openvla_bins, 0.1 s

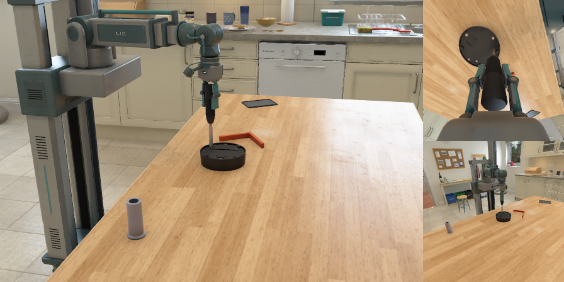R -4 -127 1662, 1 94 34, -70 -24 67, 33. Base. Camera 674, -2 -93 -36

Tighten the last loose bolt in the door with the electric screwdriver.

128 129 129 128 128 128 62 128 128 128
